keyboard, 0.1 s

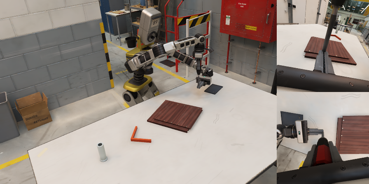R 365 695 1539, 0 100 0, -34 0 -94, 32. L 370 863 1548, -57 13 -81, -82 0 58, 2. Base. Camera 982, -5 49 87, 99 11 0

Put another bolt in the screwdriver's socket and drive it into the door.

R> x32 L> x2
